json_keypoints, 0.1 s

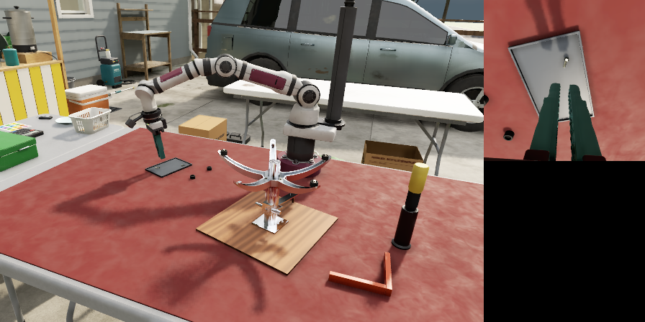R 216 -473 56, -12 10 -99, -60 -80 -1, 10. Camera 1217 218 557, -86 -32 -40, -36 93 3
{"arm": {"points": [230.4, -485.1, 174.0, 224.5, -461.3, 55.6, 206.6, -485.4, 55.4]}}

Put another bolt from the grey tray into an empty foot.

{"arm": {"points": [234.7, -488.6, 160.9, 228.7, -465.0, 42.4, 210.7, -489.0, 42.3]}}
